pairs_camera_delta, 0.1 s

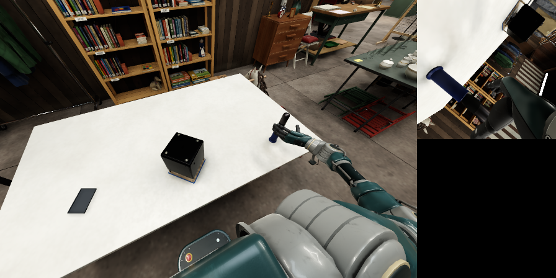R 412 -60 742, 2 -73 68, -99 9 12, 96, tips 15 -12 123, 21 106 124, 4 106 125, -13 107 122, -27 101 104. Base. Head -25 52. Camera 714, 0 -61 -79

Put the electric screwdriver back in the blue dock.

done
